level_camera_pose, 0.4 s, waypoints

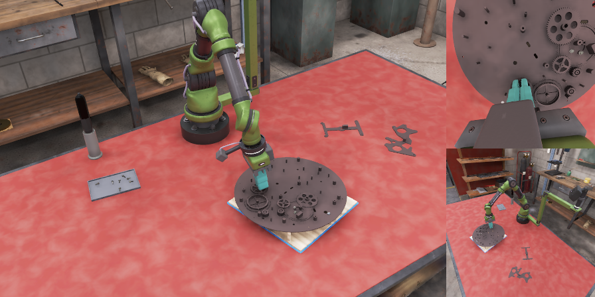R 57 857 998, 16 99 4, 30 -1 -95, 6. Camera 917, -4 59 81, 100 6 0
R514714500516599504530499405006

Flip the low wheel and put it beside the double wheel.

R514713500516599504530499405000
